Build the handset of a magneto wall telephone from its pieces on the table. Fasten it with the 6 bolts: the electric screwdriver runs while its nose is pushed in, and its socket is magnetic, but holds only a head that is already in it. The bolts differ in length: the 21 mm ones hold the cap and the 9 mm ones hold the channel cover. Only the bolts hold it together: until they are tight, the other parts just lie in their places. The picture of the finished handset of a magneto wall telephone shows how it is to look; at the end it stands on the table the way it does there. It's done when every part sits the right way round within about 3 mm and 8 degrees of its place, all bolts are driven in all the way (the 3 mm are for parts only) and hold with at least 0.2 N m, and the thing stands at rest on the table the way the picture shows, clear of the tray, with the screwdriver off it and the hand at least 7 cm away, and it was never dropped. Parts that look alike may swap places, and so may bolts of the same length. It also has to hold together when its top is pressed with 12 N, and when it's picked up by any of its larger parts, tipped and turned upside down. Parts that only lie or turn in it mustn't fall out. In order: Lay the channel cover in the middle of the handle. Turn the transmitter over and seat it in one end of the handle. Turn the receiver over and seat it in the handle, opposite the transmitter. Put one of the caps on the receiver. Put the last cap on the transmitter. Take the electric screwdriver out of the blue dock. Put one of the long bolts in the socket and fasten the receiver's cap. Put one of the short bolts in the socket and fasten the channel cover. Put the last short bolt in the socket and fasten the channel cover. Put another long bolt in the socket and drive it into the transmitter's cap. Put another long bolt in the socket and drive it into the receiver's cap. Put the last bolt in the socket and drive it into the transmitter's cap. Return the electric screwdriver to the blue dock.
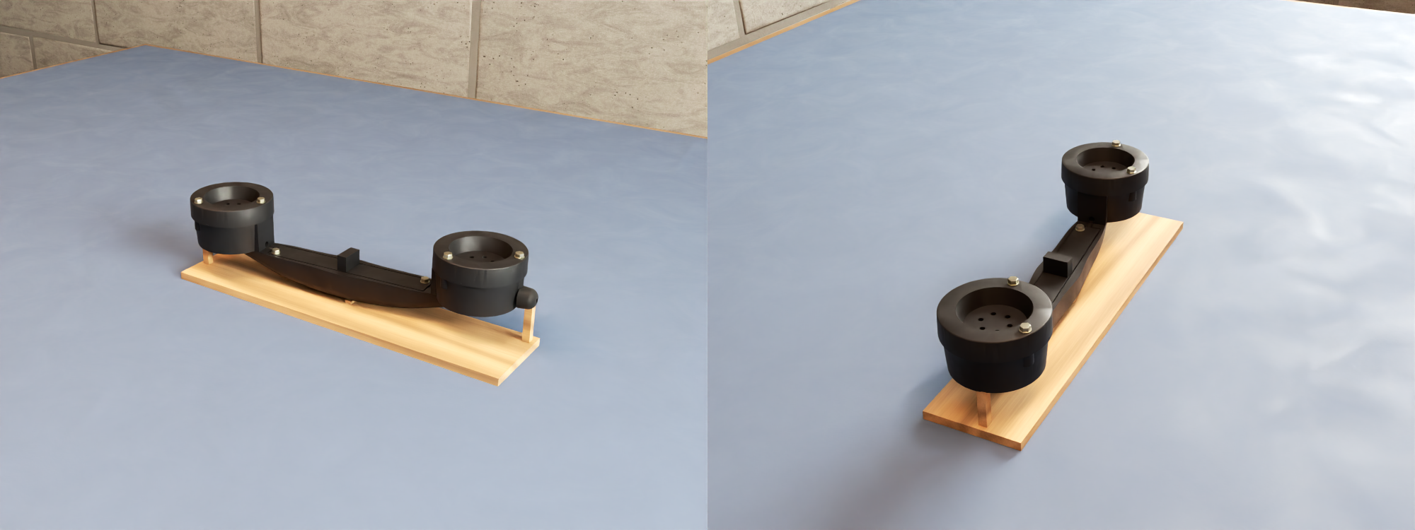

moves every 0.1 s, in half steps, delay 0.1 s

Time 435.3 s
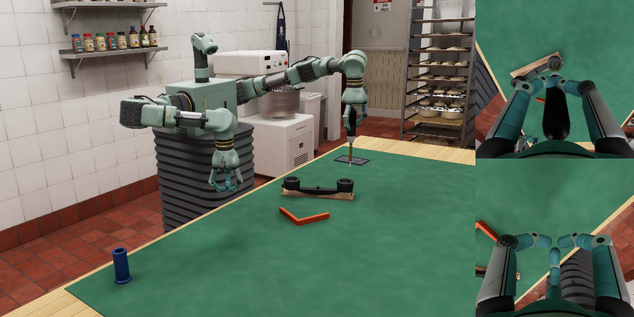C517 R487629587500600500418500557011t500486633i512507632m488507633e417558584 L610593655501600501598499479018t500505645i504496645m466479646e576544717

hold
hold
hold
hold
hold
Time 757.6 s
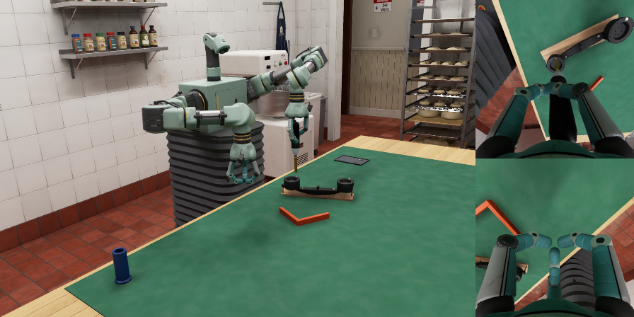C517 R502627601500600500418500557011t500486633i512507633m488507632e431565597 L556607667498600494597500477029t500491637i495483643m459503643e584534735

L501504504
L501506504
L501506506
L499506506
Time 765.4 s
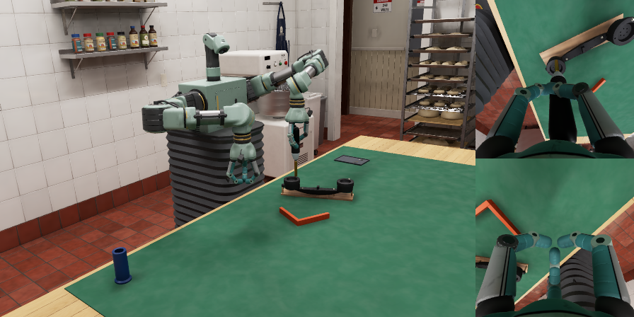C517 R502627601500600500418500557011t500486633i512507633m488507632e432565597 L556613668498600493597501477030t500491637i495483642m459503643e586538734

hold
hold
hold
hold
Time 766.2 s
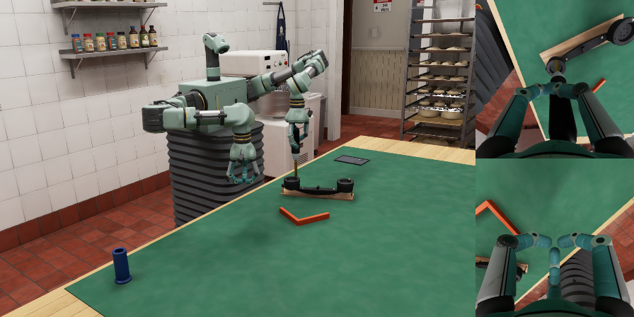C517 R502627601500600500418500557011t500486633i512507633m488507632e432565597 L556613668498600493597501477030t500491637i495483642m459503643e586538734

hold
hold
hold
L500506502
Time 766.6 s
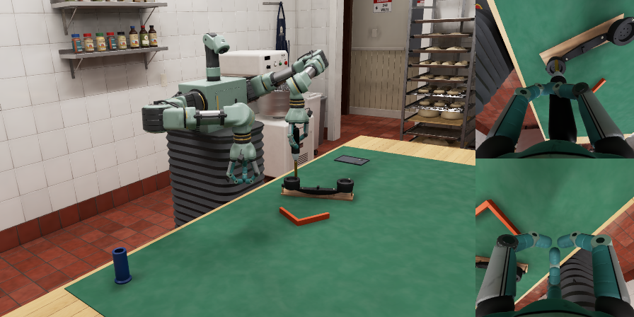C517 R502627601500600500418500557011t500486633i512507633m488507632e432565597 L556613668498600493597500477030t500491637i495483642m459503643e586538734

hold
hold
L499508504
hold
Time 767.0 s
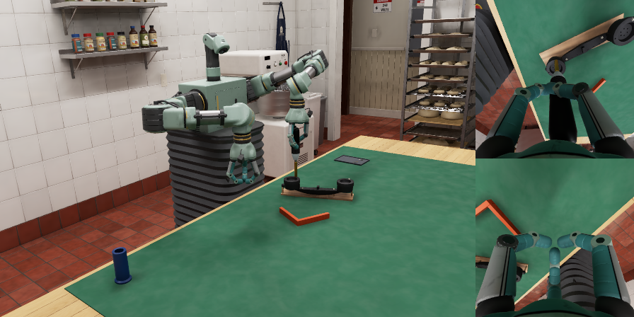C517 R502627601500600500418500557011t500486633i512507633m488507632e432565597 L556613667498600493597501477030t500491637i495483642m459503643e586538734

L499506504
hold
L501506504
hold
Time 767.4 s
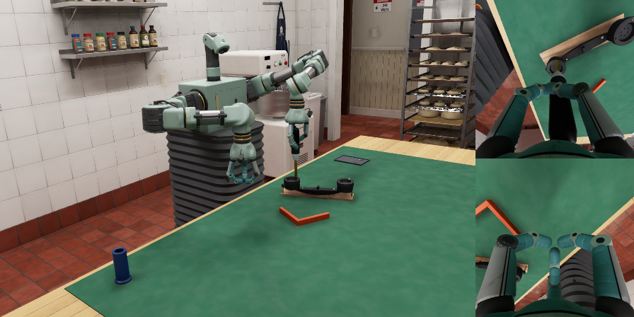C517 R502627601500600500418500557011t500486633i512507633m488507632e432565597 L556614668498600493597500477030t500491637i495483642m459503643e586538734

hold
L499508504
hold
hold
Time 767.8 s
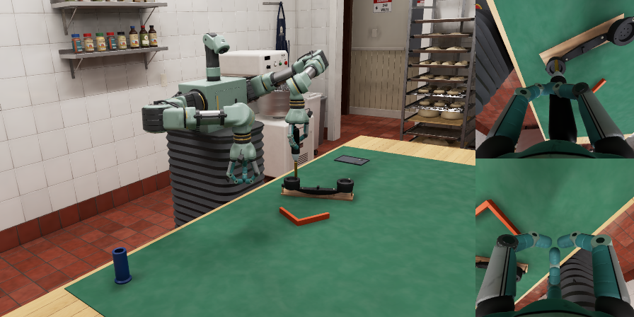C517 R502627601500600500418500557011t500486633i512507633m488507632e432565597 L556614668498600493597500477030t500491637i495483642m459503643e586538734

hold
hold
Lt500494495
hold
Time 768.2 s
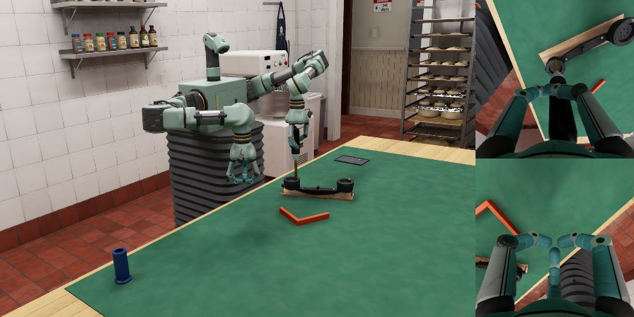C517 R502627600500600500418500557011t500486633i512507633m488507632e432565597 L556614667498600492597500478032t500489636i493481642m459503643e586538734

hold
L499506504e525574492
hold
hold
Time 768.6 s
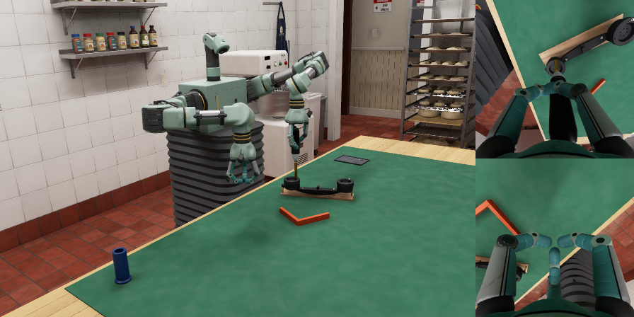C517 R502627601500600500418500557011t500486633i512507633m488507632e432565597 L556614667499600493597500477031t500490637i494482642m459503643e586539734

hold
hold
hold
hold
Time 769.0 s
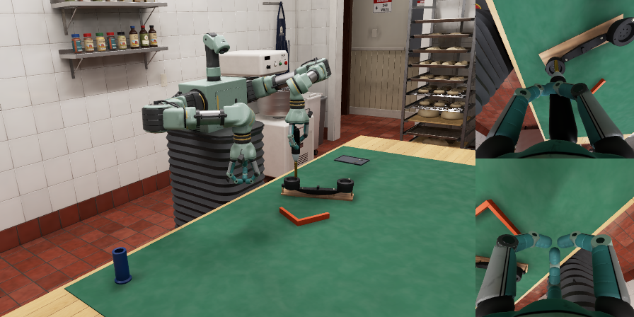C517 R502627601500600500418500557011t500486633i512507633m488507632e432565597 L557614667498600493597500477031t500490637i494482642m459503643e589547734

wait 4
L499504504
L499500504
L497494505502500498500t500492493
L489494508501500492500
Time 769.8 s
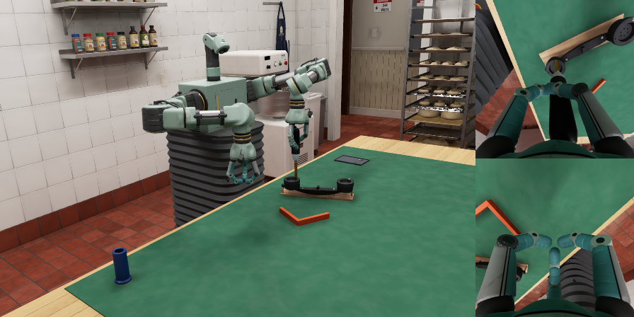C517 R502627601500600500418500557011t500486633i512507633m488507632e432565597 L556614667498600492597500477031t500490636i494482642m459503643e589547734

L477496511497500482500
L466500513496500474500
L459500512494500471500
L457504512493500469500
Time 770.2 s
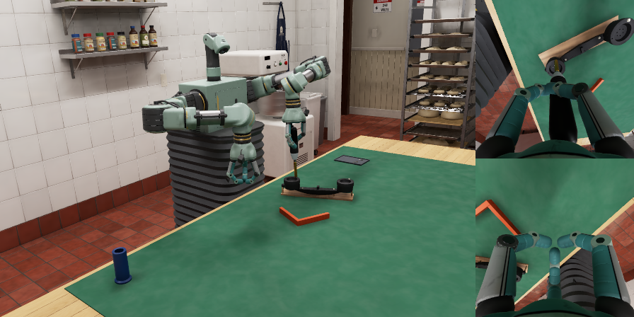C517 R502627600500600500418500557011t500486633i512507633m488507632e431565597 L554613668506599491597493478031t500491637i494482642m459503643e587544733

L459506512494500471500
L466506513496500474500
L475504510497500480500
L485498508
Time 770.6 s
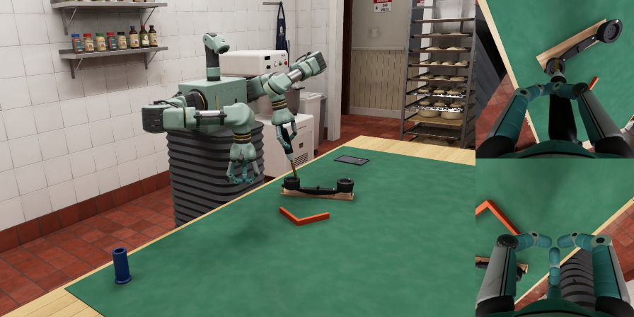C517 R502627601500600500418500557011t500486633i512507633m488507632e432565597 L548614670523597487594475478030t500491637i494483642m459503643e582539726

L495492505499500494500
L499482504
L501472504
L501460504
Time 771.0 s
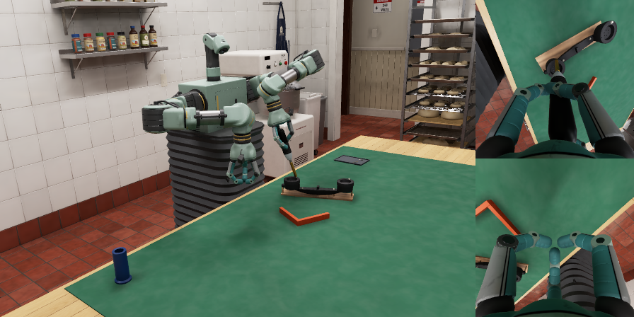C517 R502627600500600500418500557011t500486633i512507633m488507632e432565597 L546614670528595486593470478030t500491637i494483642m459503643e579537724

L501454504
L498454502
L496456503500500500500
L496470503
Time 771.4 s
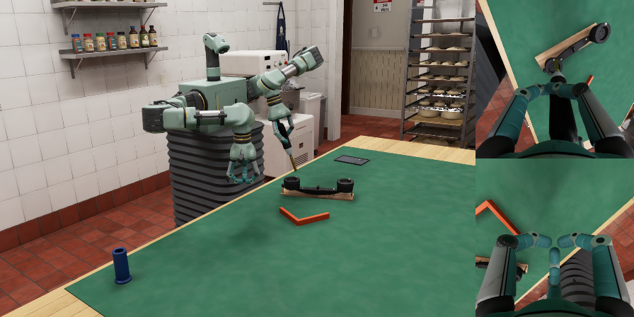C517 R502627601500600500418500557011t500486633i512507633m488507632e432565597 L547607670528595486593470478030t500491637i494483642m459503643e578533726

hold
hold
hold
hold
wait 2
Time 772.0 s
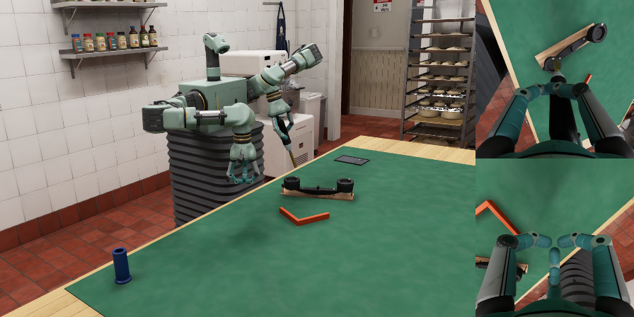C517 R502627601500600500418500557011t500486633i512507633m488507632e432565597 L546604670528595487593470478030t500491637i494483642m459503643e577531727

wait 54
L508494511
L522492525501500504500
L541490547501500506500
L560490566503500510500
R510498513500490500500 L576490580506500511500
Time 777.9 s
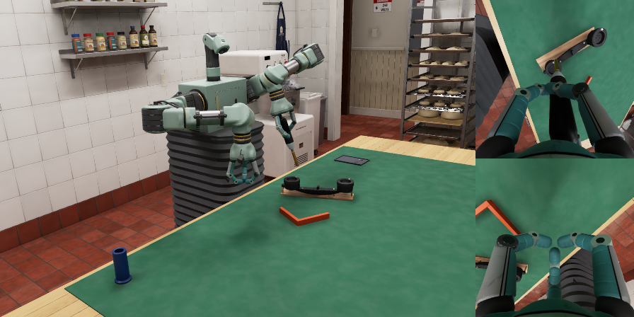C517 R502627600500600500418500557011t500486633i512507633m488507632e432565597 L550604674526596488593472478030t500491637i494483642m459503643e580531731

R526500527500472500500 L591488584506500515500
R547504546500452500500 L600484589506500515500
R561508562498434500500 L605482594506500515500
R571510573498424500500 L605478600506500515500
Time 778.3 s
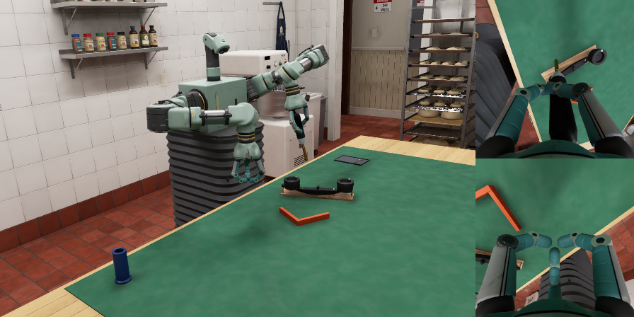C517 R507628605500600501409500542011t500486633i512507633m488507632e435565597 L565602688518598491595480477030t500491637i494483642m459503643e590533750

R572508577500418500500 L604478604508500515500
R572508577500416500500 L602478605508500515500
R573510574500416500500 L598482603508500515500
R575512574500416500500 L591484596506500513500e496514600
